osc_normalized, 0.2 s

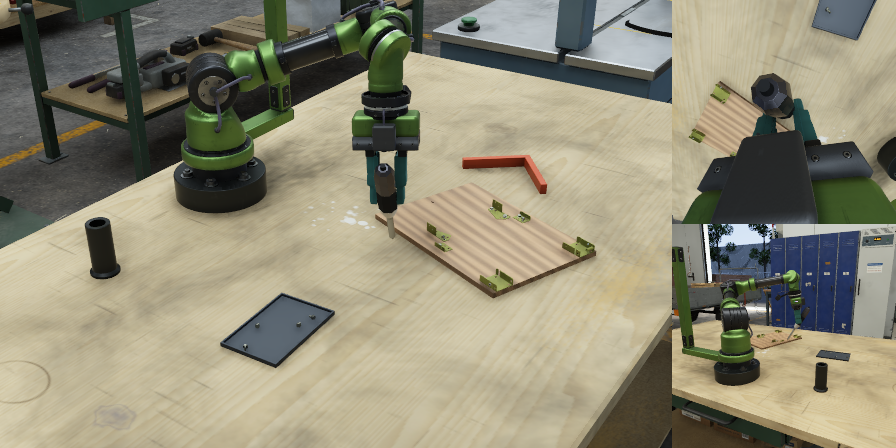R 417 -72 906, 11 -11 -99, -88 -48 -4, 28. Camera 1064 -1059 1503, -53 70 -48, 80 59 -2

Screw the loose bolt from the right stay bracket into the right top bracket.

[0.030, -0.016, -0.055, 0.102, 0.030, 0.320, 1.00]
